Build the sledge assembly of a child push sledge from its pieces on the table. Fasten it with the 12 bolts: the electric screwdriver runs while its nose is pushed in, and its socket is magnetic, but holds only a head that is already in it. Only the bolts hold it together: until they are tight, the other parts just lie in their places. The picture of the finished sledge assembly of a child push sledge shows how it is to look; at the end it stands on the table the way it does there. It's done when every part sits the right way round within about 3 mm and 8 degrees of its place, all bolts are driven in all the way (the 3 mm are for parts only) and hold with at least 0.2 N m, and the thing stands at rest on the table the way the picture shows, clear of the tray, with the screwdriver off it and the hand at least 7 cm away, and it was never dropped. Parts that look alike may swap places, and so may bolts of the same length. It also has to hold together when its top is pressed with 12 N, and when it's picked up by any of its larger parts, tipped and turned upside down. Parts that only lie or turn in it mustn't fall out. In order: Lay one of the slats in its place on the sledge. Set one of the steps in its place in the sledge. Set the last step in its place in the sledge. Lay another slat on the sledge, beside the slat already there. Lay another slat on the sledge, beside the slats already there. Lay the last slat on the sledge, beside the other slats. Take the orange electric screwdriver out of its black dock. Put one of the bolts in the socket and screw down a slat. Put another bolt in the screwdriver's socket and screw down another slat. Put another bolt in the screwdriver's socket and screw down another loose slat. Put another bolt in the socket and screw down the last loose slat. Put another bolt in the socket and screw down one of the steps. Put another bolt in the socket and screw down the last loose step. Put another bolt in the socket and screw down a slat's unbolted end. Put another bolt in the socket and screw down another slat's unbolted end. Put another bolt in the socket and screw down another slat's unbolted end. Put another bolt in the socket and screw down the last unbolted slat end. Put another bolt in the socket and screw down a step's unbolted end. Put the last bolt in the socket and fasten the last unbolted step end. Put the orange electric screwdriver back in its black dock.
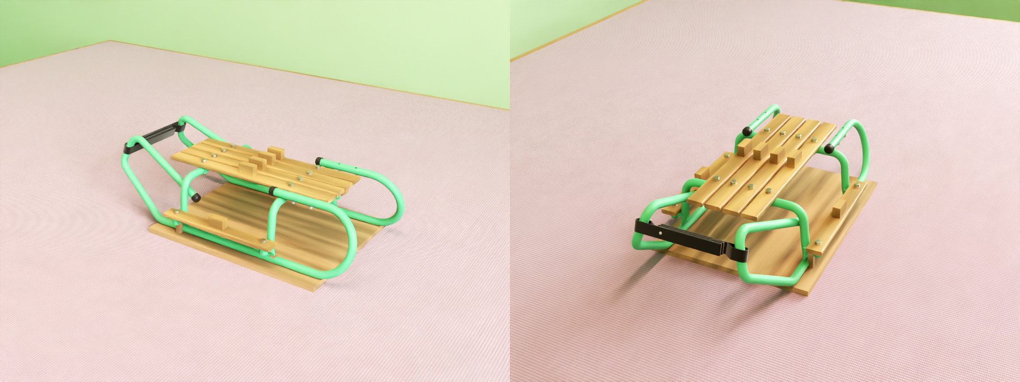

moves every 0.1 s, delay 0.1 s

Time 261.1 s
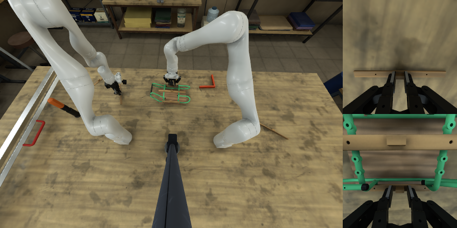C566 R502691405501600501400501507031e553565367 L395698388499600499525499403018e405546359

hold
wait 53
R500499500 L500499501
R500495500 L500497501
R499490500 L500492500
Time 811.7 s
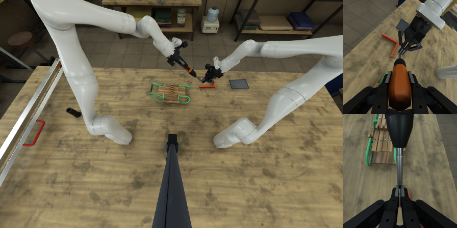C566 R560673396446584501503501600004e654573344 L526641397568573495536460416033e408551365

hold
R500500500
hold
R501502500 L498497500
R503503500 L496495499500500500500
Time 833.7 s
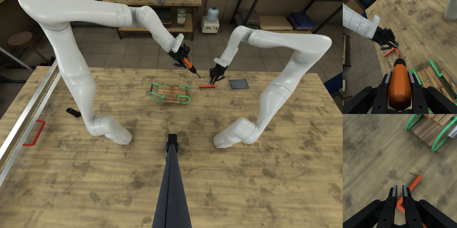C566 R587677399481593470427507568012e646586362 L524638397567574500459537416033e402554367

R555500512510479493500 L502520501
R555501511510479494500 L501511499499501499500
R554501510510479495500e518498481 L501503500499500499500
R554502510511479496500 L500501500500500499500
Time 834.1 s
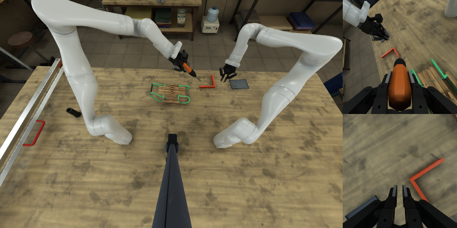C566 R610678404496598480410505543012e652584355 L525643397568574498458537417033e401558372

R552507510511480497500
R551512510511481498500
R547518509510482499500e526515477
R542523509509484499500
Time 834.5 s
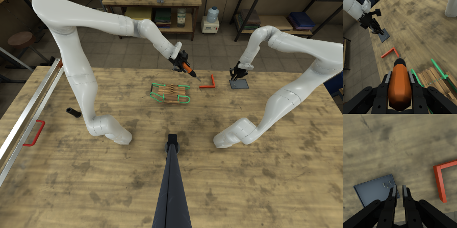C566 R630683408501600494402502518012e662587345 L525643397568573499458537417033e401558371

R532525507507487500500
R522523506505491500500
R513518503503495500500
R506512501502498500500 L500499500500500499500
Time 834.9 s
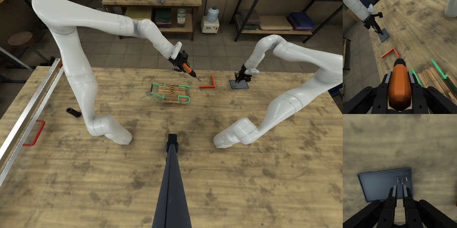C566 R639692410501600501400501506011e669595340 L525643397568573499458537417033e401558371

R502506500
hold
hold
hold
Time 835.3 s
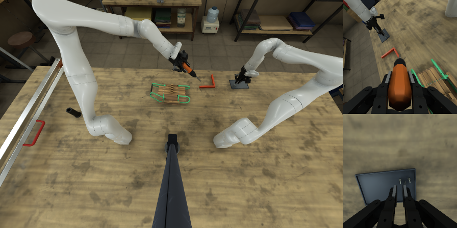C566 R639693410501600501400501506012e670595339 L525643397568573499458537417033e401558372

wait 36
R500500500500499500500
R500500499500496500500
R500501497500493500500
R500502495500489500500
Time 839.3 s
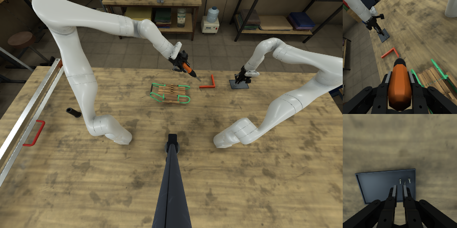C566 R639693410501600501400501499012e670595339 L525643397568573499458537417033e401558372

R500503493500486500500e505507495
R500504492500483500500
R500505492500484500500
R500506495500488500500
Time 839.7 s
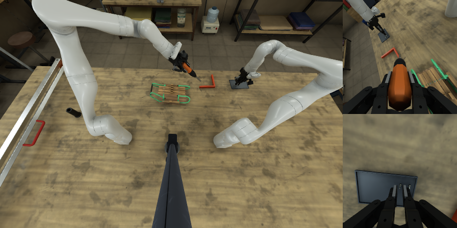C566 R639695407500600502402501478012e672598337 L525643397568573499458537417033e401558372

R500508497500492500500
R500508498
R499507498500499500500
R500505499
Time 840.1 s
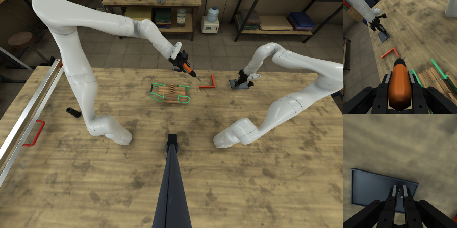C566 R638698406500600502404501471012e673600337 L525643397568573499458537417033e401558372

R500504500
hold
R500501500
R500501500500500500495
hold
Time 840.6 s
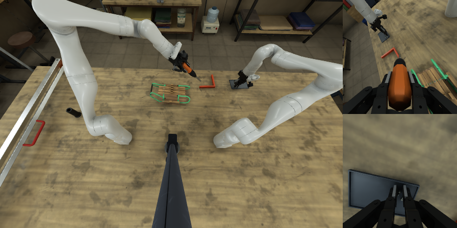C566 R638699406500600502404501471011e673600337 L525643397568573499458537417033e401558372

hold
hold
hold
R500501500500500500497
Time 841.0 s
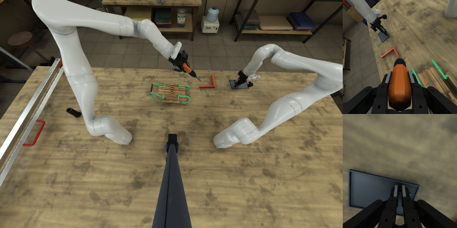C566 R638699406500600502404501471006e673600337 L525643397568573499458537417033e401558372

hold
hold
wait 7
R500500499
R500499499
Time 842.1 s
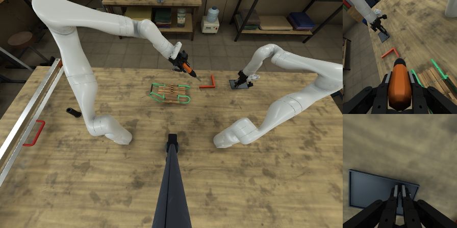C566 R638699406500600502404501471006e673600337 L525643397568573499458537417033e401558372

R501497499
R504494501
R507493502
R509495502
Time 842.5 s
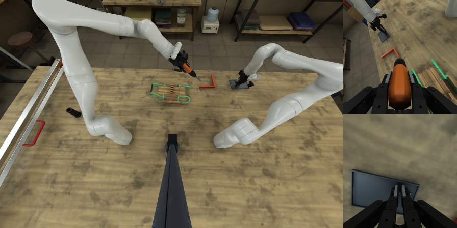C566 R640697406500600502404501471006e673599336 L525643397568573499458537417033e401558372

R509498502
R506502503e502506500
R503505502
R500506500
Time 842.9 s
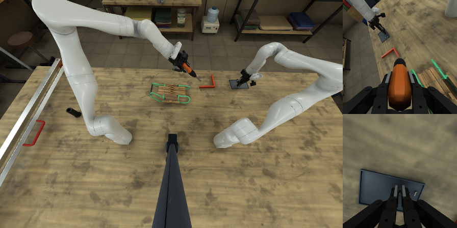C566 R643698407500600502404501471006e674601335 L525643397568573499458537417033e401558372

R500504500500500499505
hold
R500501501
hold
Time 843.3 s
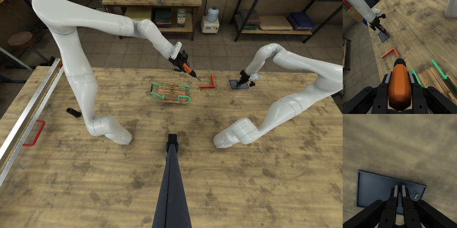C566 R643699407501600502404501471007e673601336 L525643397568573499458537417033e401558372

hold
hold
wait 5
R500498500
R500496501500500500503
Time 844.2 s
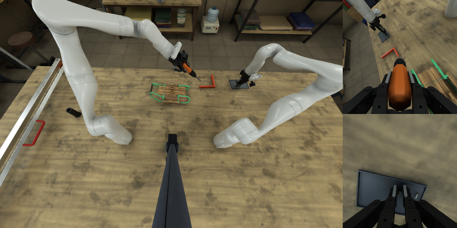C566 R642698407501600502404501471011e673601336 L525643397568573499458537417033e401558372

R500493503500504500500
R500491505500509500500
R500489508500516500495
R500490511500521500500
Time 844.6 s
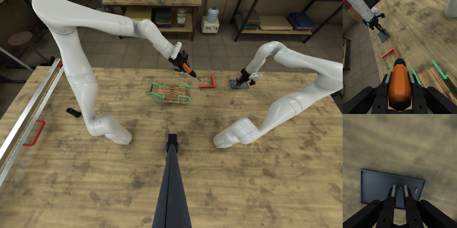C566 R643694410501600502401501488013e672598337 L525643397568573499458537417033e401558372

R499493510500519500500e495496507
R499496507500514500500
R500498503500508500500
hold
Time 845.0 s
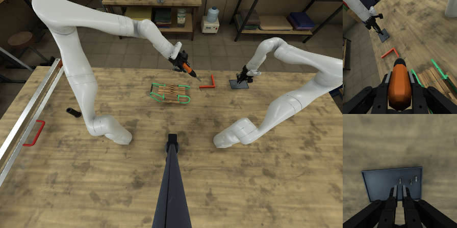C566 R643693412501600501400501506009e670597340 L525643397568573499458537417033e401558372

hold
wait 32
R500501500
R500503499500499500500
R500507499500498500500
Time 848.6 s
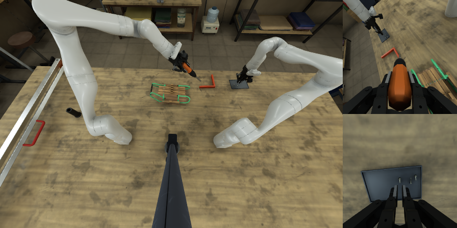C566 R643694412501600501400501505009e670597339 L525643397568573499458537417033e401558372

R501509499500498500500
R501510499
R500509500500499500500
R500508501
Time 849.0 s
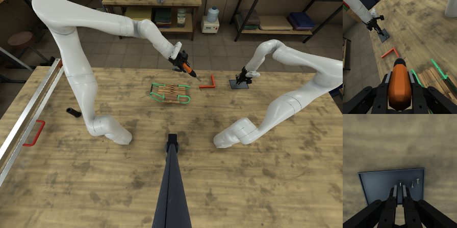C566 R643697411501600501400501503009e671599340 L525643397568573499458537417033e401558372

R499505501
R499504500
hold
R500501500
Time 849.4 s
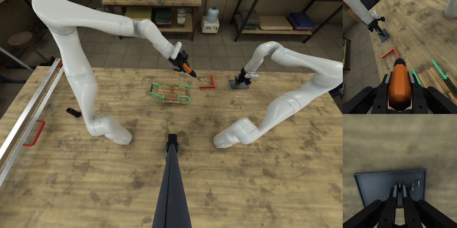C566 R643699412501600501400501503009e671600340 L525643397568573499458537417033e401558372

R501501500500500500495
hold
hold
R500501500500500500494
hold
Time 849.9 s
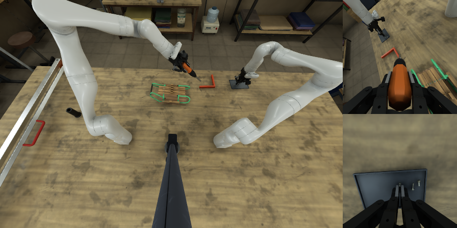C566 R643699412501600501400501503002e671600340 L525643397568573499458537417033e401558372

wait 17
R499499500
R498497499
R493493498498504500500
R488490498495508501500
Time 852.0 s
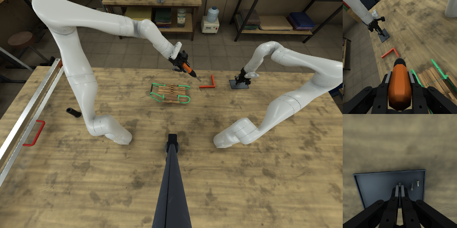C566 R642698411501600500400501505002e670599341 L525643397568573499458537417033e401558372

R477488495491514502500
R469488491488519502500e482495524
R459487490486524503500
R454488490484527505500
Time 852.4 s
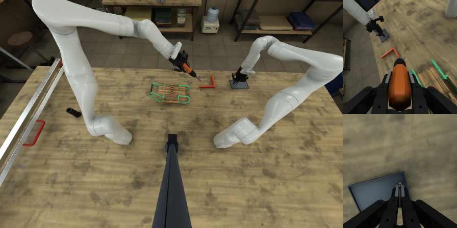C566 R629693408496599485405501531002e663596350 L525643397568573499458537417033e401558372

R452489491484528508500
R451490492484529510500e492512516
R451491490485529512500
R450491489487529513500
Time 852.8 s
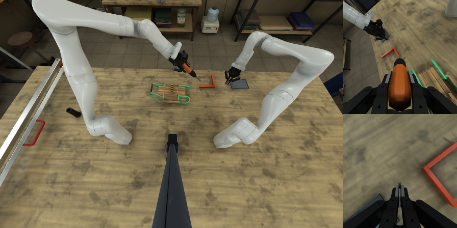C566 R609688403474592470425501567002e659599357 L525643397568573499458537417033e401558372

R450492491489529514500
R450493492490529516500
R452492492492529517500e524517477
R457491491494528516500
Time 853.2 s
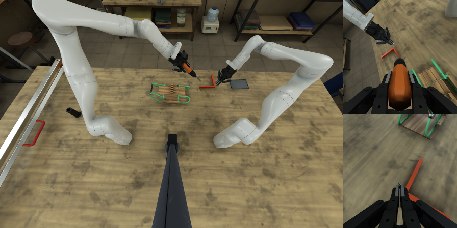C566 R587685399445579474458501591002e665603352 L525643397568573499458537417033e401558372

R460490491496526515500
R462490492498523515500e526519467
R464489493499521514500e524524469
R468487495500517511500
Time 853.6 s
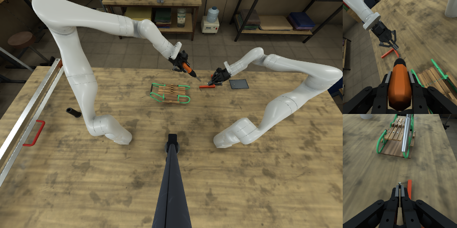C566 R570682396425566492490501600002e674610339 L525643397568573499458537417033e401558372

R473487496501513508500
R482488498501508505500
R490491500
R495494501
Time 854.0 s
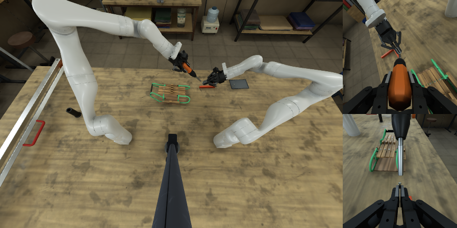C566 R562677395420560502503500600002e676609336 L525643396568573498458537417033e401558372

R497498500
hold
R499500500
hold
hold
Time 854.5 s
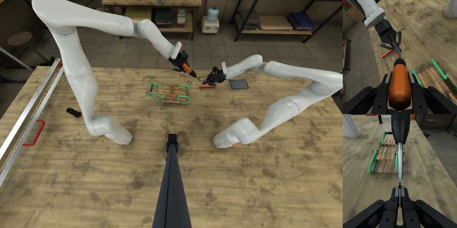C566 R561676395420560502503500600002e676609336 L525643397568573499458537417033e401558372

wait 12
R499498501
R497497501
R497496501
R497498500
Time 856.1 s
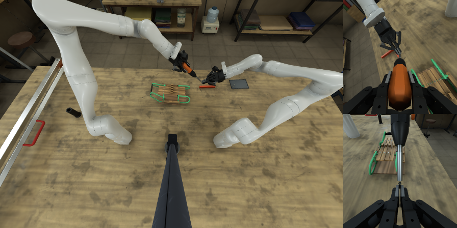C566 R560675395420560502503500600002e675608337 L525643397568573499458537417033e401558372

R498498500
R498499500500500501500
R498499500
R498500500
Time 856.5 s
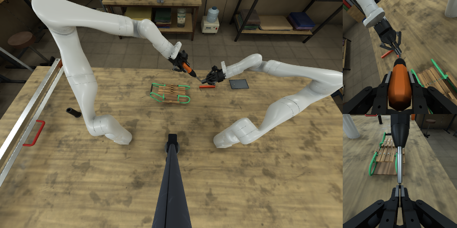C566 R559675396419559502503500600002e675608337 L524643397568573499458537417033e400558372

R498500500500500499500
R498500500500500497500
R499499500500500493500
R500498499500500489500
